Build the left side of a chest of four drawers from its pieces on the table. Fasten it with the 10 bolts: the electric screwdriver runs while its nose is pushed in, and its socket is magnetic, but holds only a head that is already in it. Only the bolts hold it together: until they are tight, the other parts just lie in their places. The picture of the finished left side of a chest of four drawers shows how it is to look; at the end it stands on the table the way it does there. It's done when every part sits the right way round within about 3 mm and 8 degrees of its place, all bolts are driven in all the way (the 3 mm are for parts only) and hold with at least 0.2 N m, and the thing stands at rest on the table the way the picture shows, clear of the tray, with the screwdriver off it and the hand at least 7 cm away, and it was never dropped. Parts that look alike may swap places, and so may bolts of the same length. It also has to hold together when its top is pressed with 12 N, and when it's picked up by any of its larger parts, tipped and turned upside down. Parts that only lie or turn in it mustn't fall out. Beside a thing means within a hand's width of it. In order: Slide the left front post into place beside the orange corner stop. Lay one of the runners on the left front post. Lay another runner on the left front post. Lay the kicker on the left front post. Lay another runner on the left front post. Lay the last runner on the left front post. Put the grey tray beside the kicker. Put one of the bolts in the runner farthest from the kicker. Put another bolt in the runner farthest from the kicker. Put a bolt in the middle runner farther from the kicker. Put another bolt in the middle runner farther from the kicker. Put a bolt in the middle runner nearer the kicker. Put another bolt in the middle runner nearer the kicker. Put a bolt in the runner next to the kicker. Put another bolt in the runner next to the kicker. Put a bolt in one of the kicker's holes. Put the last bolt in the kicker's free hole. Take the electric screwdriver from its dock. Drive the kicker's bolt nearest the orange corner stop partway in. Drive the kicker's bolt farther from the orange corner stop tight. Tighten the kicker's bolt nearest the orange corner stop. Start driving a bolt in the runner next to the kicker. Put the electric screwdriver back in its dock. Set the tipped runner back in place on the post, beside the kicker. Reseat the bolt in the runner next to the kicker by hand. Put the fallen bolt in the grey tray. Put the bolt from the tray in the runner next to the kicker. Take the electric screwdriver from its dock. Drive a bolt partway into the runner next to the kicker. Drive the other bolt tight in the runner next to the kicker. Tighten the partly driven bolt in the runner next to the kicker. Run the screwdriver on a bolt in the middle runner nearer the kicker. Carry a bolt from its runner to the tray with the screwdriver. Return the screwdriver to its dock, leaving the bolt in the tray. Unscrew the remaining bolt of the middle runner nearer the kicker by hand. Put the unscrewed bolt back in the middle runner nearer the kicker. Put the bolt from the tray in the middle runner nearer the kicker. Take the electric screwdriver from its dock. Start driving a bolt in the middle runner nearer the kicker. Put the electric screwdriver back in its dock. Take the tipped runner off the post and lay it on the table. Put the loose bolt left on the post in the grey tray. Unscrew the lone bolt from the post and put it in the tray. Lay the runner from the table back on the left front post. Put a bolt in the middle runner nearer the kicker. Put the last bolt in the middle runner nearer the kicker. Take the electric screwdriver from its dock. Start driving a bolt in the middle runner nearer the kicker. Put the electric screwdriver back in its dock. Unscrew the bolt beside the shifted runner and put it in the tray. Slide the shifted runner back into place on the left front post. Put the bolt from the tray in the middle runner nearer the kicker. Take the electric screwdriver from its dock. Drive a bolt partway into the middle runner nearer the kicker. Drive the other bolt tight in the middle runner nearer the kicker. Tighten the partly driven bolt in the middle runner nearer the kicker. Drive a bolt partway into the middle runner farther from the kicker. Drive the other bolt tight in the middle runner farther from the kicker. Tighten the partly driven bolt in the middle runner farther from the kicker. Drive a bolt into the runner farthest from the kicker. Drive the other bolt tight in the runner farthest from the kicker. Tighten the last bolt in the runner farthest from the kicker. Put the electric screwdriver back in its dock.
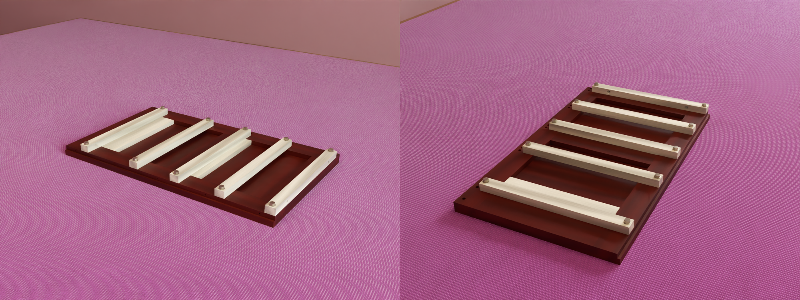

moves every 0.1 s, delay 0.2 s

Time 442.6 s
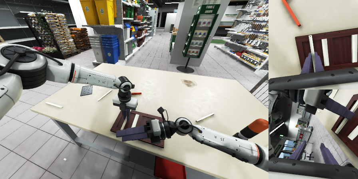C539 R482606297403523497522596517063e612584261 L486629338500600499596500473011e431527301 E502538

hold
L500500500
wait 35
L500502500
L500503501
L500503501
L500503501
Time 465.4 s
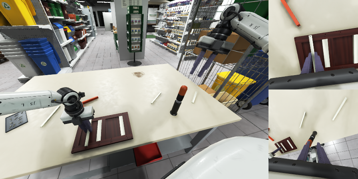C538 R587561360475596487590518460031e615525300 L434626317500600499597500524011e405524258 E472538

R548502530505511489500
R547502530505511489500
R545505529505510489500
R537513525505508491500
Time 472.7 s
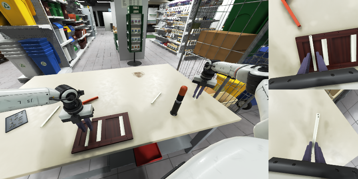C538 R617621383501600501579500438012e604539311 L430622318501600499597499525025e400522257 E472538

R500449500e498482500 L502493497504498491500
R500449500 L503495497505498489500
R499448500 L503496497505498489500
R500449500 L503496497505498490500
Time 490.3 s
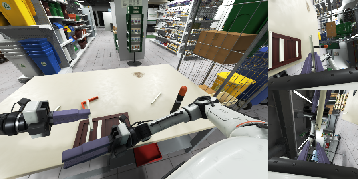C538 R456574272416469457473595485030e582575320 L450581315583537542532407518011e374543215 E472538

R515498508 L499524505494501518500
R506497503 L499520505494502518500
L499522504494502518500
R500500500 L498522505494502518500
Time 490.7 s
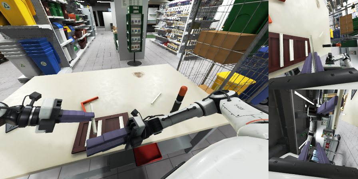C538 R463573276415469457473595485030e589567315 L446590315572560536555420524011e372532222 E472538

L498521505493503518500
L498520505493503518500
L498520504493503518500
L498520504493503518500
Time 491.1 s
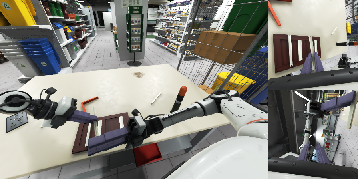C538 R467573278416468456472595484030e593566319 L450599319554580527575440528011e384521237 E472538

L498520504493503517500e535484530
L498520504493504517500
L497519504493504517500
L497519504492503517500e534503528
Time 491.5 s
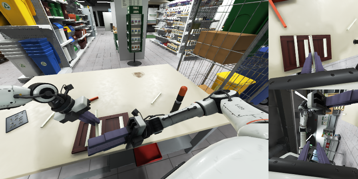C538 R467573278416468456472595484030e593567319 L449608321532593515589465530011e398513250 E472538

L498519504493503516500e530511525
L499519503495503512500
L499518502496502508500e514516514
L499516501498501504500e504518508
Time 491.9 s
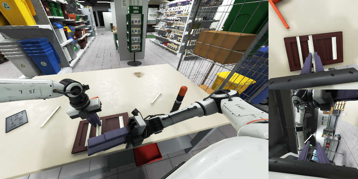C538 R467572278416468456472595484030e593566319 L448616324508600503596491527011e412514262 E472538

L500514500
L500509500
L500504500
hold
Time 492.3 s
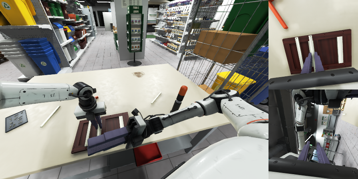C538 R468572274415468457472595485030e594567313 L450623320501600499597500524011e416520263 E472538

L500501500
L500501500
hold
hold
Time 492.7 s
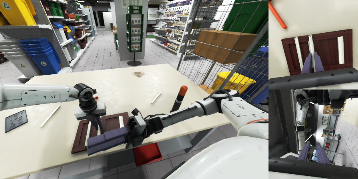C538 R468572274415468457472595485030e594566313 L449624320501600499597499524011e416521263 E472538

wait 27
L500502501499500501500
L500504501
hold
L500502500
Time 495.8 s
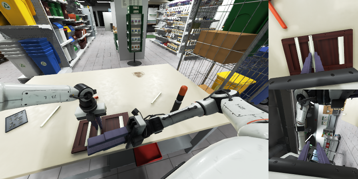C538 R468572274415468457472595485030e594566313 L449624321500600498597500524011e417522264 E472538

L500502500
hold
hold
L500501500
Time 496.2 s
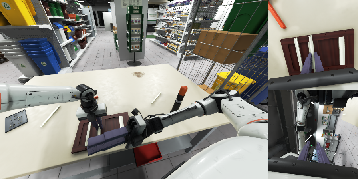C538 R468572274415468457472595485030e594566313 L450626321500600498597500524011e417522264 E472538

hold
L501501500
L500501500
L500502500
L500502500
L500503500
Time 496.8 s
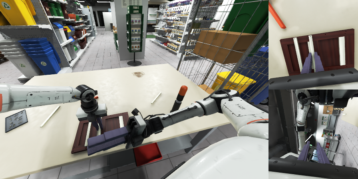C538 R468572274415468457472595485030e594566313 L450626321500600498597500524011e417523264 E472538

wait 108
L500502500
L500501500
L500500500500500500514
hold
hold
hold
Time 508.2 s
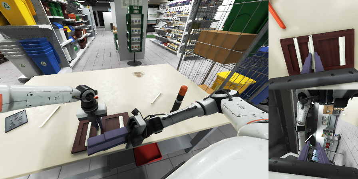C538 R468572274415468457472595485030e594566313 L450626321500600498597500524011e417523264 E472538

hold
hold
R501501502501500499500 L500497500
R504504506502500496500 L500489500
R508507510504500492500 L497481496
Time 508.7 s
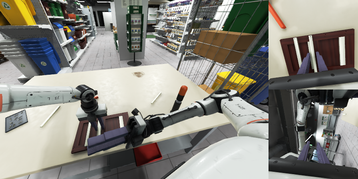C538 R468572274415468457472595485030e594566313 L450626321500600498597500524025e417523264 E472538

R512509515506500488500 L490478490
R515511518508499485500 L482479482
R516511520509499484500 L475483475
R517512521509500484500 L470486470
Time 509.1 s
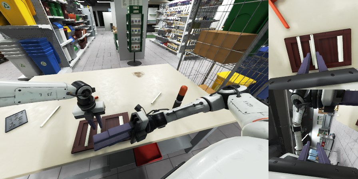C538 R473578278413481455484598490030e600562314 L448622318500600498597500525025e416521260 E472538

R517512520508500484500 L469488468e465492469
R518512520508500484500 L470488470
R518513521509500484500 L473489473
R518513521508500484500 L479491477e478500474
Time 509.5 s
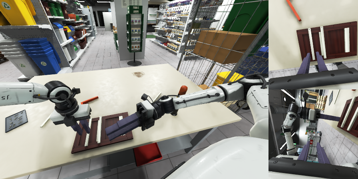C538 R479580287411508455507600503030e607545309 L436612307500600499597500524025e401511249 E472538

R518513521508500484500 L485494484
R518513522508499483500 L490497491e489505489
R519513522509499483500 L496498496
R519513521509500483500
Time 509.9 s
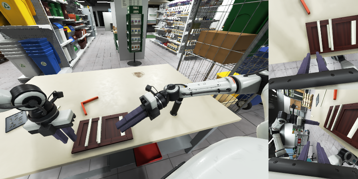C538 R486585300417534457531594515030e610538312 L425608300500600499597500525025e391510241 E472538

R520512522508500484500e500495499
R520511523508500484500
R520511523509500483500
R520511523509500483500
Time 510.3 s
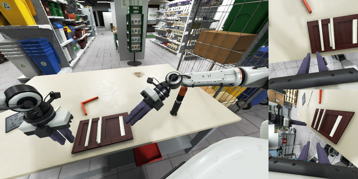C538 R494591310428559463552581527030e611533311 L424608299500600498597500525025e390511240 E472538

R521511523509500484500
R522511523509500484500
R522510523508500483500
R521510523508500483500e488491509
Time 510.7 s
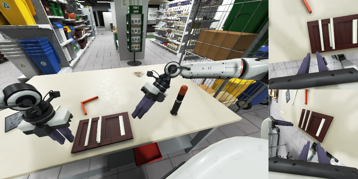C538 R505595316445579473571561535030e609528306 L425607296500600498597500524025e390511237 E472538

R521510523509500484500
R522510523509500484500e488496509
R522509523509500483500
R520508522508500484500
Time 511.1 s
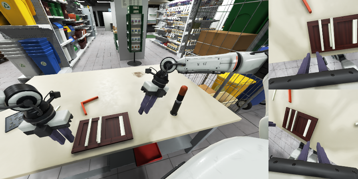C538 R515603326466593483582538543030e606528311 L426611295500600498597500525025e392514235 E472538

R519507521508500485500
R517505517507500487500
R512503512505500491500
R507502507503500495500
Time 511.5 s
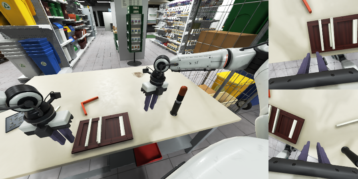C538 R518604338490599495588512545030e594523316 L420608297500600498597500525025e386511238 E472538

hold
R501501501
hold
hold
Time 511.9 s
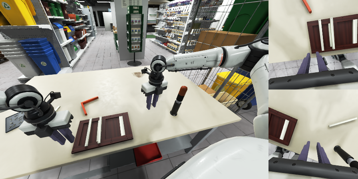C538 R525605344498600500589501546030e595521320 L424608299500600498597500525025e390511240 E472538

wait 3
B500500501
R498500500500499500500 L499500499 B500500505
R494500500 L497500497500499500500 B500500512
R489500501500498500500 L493500493500498500500 B500500521
R486499502500497500500 L491500491500497500500 B500500529
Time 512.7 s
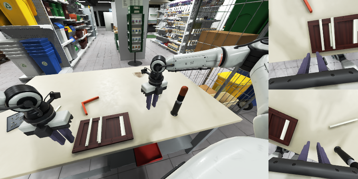C538 R525607342498600500588501547030e596523319 L424610297500600498597500526025e391513238 E472538

R484499502500496500500 L490500490500497499500 B500500536
R484500501500496500500 L491500489500497499500 B500500543
R485500501500497500500 L491500490500496500500 B500500550
R486500500500497500500 L492500490500496500500 B500500556
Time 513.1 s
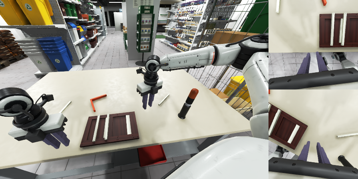C538 R520602339498600500585501552030e593517317 L422605288501600498595500531025e390508230 E472538

R487500501501497500500 L492500491500497500500 B500500561
R488500500501497500500 L493500491500498500500 B500500567
R489500500500498500500 L494500492500498501500 B500500571
R489500500500498500500 L494500493499498500500 B500500575
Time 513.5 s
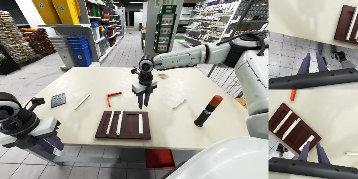C538 R514602343499600500582501557030e588516323 L419605286501600499593500536025e389508228 E472538

R491500500500498500500 L495500493499498500500 B500500578
R493500500500498500500 L496500494500498500500 B500500580
R494499500 L497500495 B500500582
R496499500501499501500 L498500497500499500500 B500500583
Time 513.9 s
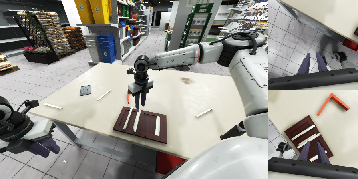C538 R503604336499600499581501559030e577518318 L410607276501600498592500539025e381510219 E472538

R497500500 L498500498 B500500583
B500500582
R500500500500500500500 L501500500 B500500580
R503500500 L502500502 B500500578
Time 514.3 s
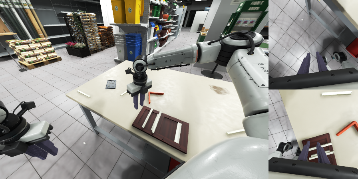C538 R502604345499600500579501562030e577518329 L411607283501600498591500542025e383510224 E472538

R504500500500501500500 L502500503 B500500575
R506500500 L503500504500501501500 B500500571
R507500500500502500500 L504500505500502501500 B500500566
R508500501 L505500506500502500500 B500500561
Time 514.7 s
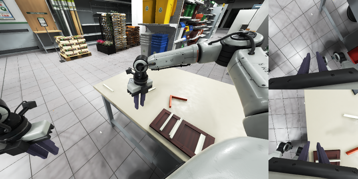C538 R504607339499600500580501560030e578520322 L411610279501600498591500541025e382513220 E472538

R509500500500502500500 L505500506499502500500 B500500556
R511500500500502500500 L505500507500502500500 B500500550
R512500500500503500500 L507500508500503500500 B500500543
R513500499500503500500 L508500509500503500500 B500500536
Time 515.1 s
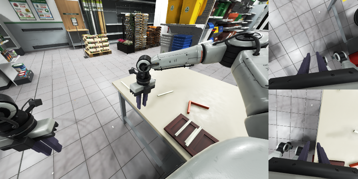C538 R509605343499600500582501557030e581519325 L414608287500600498593500536025e383511228 E472538

R514500499500503500500 L508500510500503500500 B500500528
R515500499500503500500 L508500510500503500500e508497512 B500500521
R516500499500503501500 L509500511500504500500 B500500513
R516500499500504501500 L510499511500504500500 B501500505
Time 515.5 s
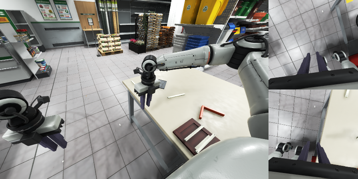C538 R516605341499600500585501552030e586520321 L418608290501600498595500531025e385511230 E472538

R515500499500504500500 L510500510500503500500 B509500501
R511501498 L508500508500502500500 B523500500
R506502500500501499500 L503501506 B538500500
R503501502 L501502504500501500500 B549500500
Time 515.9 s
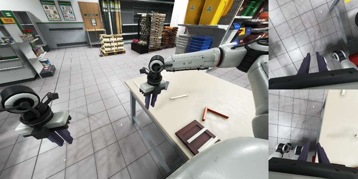C537 R525605342498600501588502547030e595522319 L424608296500600498597500526025e391511235 E472538

R501500501 B555500500
L500500500 B555500500
B548500500
B536500500
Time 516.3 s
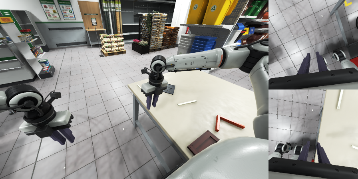C538 R522605343499600501589501546030e593522316 L421608299500600498597500524025e388511237 E472538

B521500500
B507500499
R502499498500501500500 L502499500 B499500495
R506499498500502500500 L504499503500501500500 B498500487
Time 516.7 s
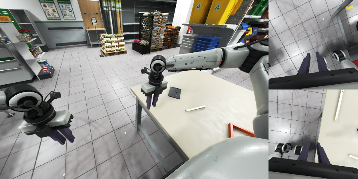C538 R525606343499600500588501547030e595523319 L424609298500600498597500525025e390512238 E472538

R511500499500503501500 L507500507500503500500 B499500478
R515501499500503501500 L510501510500504500500 B501500470
R516500497500503500500 L511500510500503500500 B501500463
R515500497500503500500 L510500509500503500500 B501500456
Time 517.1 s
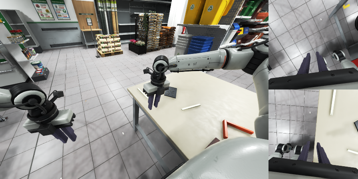C538 R530608344498600500590501543030e597526320 L427611304500600498598500521025e391515243 E472538

R514500497500503500500 L510500508500503500500 B500500450
R514500497500503500500 L510499508500503500500 B500500444
R513500497500503499500 L509500508500503500500 B500500438
R512500497500503499500 L509500508501503500500 B500500432
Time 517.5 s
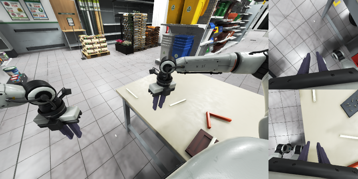C539 R538606337498600501593502537030e604527311 L433609303500600498599500515025e395513242 E472538

R511500498500503500500 L508500507501503500500 B500500428
R510500498500502500500 L507500506500502500500 B500500425
R508500498500502500500 L506500505500502500500 B500500422
R507500498 L505500504 B500500419
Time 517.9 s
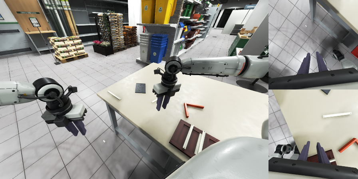C538 R544603335498600501594501533030e608526307 L437607306500600498599500511025e397512244 E472538

R506500498500501500500 L504499503501501500500 B500500418
R504500498 L503500502500501500500 B500500418
R502500499500501499500 B500500418
L501500500 B500500418
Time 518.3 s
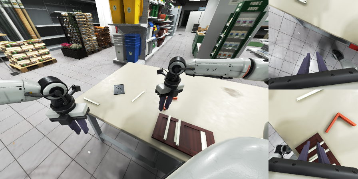C538 R547605335498600501595502530030e611529305 L439608309500600498600500507025e398513248 E472538

L500500499 B500500420
R498500500500499500500 L499500499 B500500422
R496500501 L497500498501499500500 B500500426
R494500502500499500500 L496500497 B500500430
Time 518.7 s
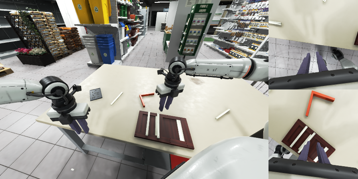C537 R546604338499600501595501531030e611528308 L439607311500600498600500508025e398512250 E472538

R493500502500498500500 L494500496500498500500 B500500434
R492500502 L493500495500498500500 B500500439
R491500502500498500500 L493500494500498500500 B500500445
R489499502500497500500 L492500494500498500500 B500500452
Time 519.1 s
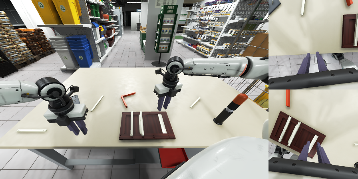C538 R543605336498600501594501534030e609529307 L437608306500600498599500511025e398513245 E472538

R488500503500497499500 L491500493500497500500 B500500459
R487500503500497499500e486490509 L491500492500497500500 B500500466
R486500503500497500500 L491500492500497500500e494496491 B500500473
R486499503500497500500 L490500491500497500500 B500500480
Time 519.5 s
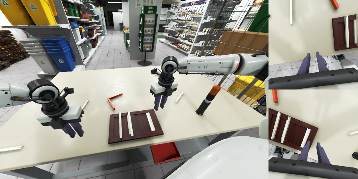C539 R543605341499600501592501539030e611527314 L438608305500600498599500516025e401513245 E472538

R485500503500497500500 L490500491500497500500 B500500488
R484500503500497500500 L489500490500496500500
R485500502500497500500 L490500491500496500500
R488500501500497500500 L493500493
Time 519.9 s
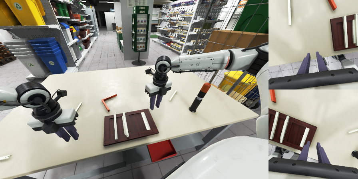C537 R529604342499600500590501543030e599521316 L427607301500600498598500521025e392510242 E472538

R493500501 L496500496500499500500
hold
hold
hold
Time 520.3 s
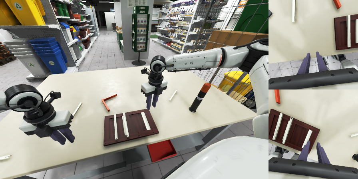C539 R531605343499600500588501547030e600522320 L430608297500600498597500526025e396512237 E472538

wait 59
E503500
E521500
E551500
E583500
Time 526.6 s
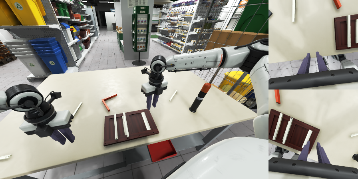C539 R531605343499600500588501547030e600522320 L430608298500600498597500525025e396512238 E473538

E605500
E609500
E592500
E560500
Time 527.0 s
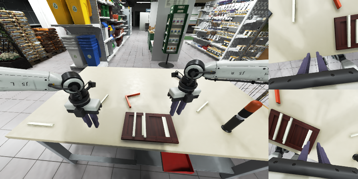C538 R557608330499600501598501519030e617525288 L447611317500600498600500496025e397515270 E493538

hold
hold
hold
hold
